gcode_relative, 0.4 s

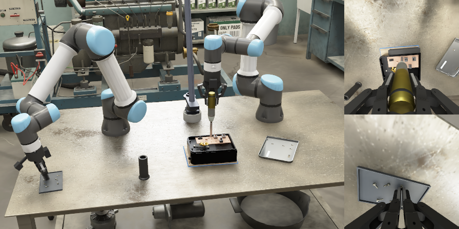R 489 -728 30, -8 19 -98, -92 -39 0, 2. L 344 29 255, 1 -1 -100, 12 99 -1, 37. Camera 2127 -376 1045, -90 11 -43, 14 99 -3

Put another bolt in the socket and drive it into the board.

T1 G91 G1 X0.0 Y0.0 Z0.0 A0.0 B0.0 C0.0 S0.0
T2 G91 G1 X-0.1 Y0.2 Z31.2 A0.0 B0.0 C0.0 S27.3
